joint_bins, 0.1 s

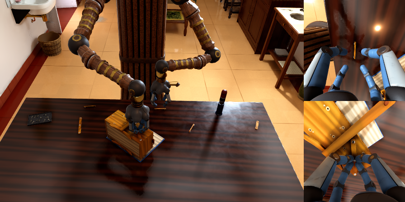R joints 16 74 -96 70 76 -79 0, 774 -3 940, 2 0 -100, 55 84 1, 12, tips 0 -16 177, 16 1 177, 2 15 177, -15 -2 178. L joints 70 40 -117 124 36 -101 -72, 426 131 839, -1 0 -100, 69 72 -1, 66, tips 0 43 179, 43 0 179, 0 -43 179, -43 0 179. Torso joints 456. Base. Camera 1720 48 1982, -75 2 -66, 1 100 2

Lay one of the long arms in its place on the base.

128 128 128 128 128 128 129 12 128 128 128 128 128 128 128 128 128 128 128 128 128 128 128 128 128 128 128 86 128 128 128 128 128 128 128 128 128 128 128 128 128 128 128 128
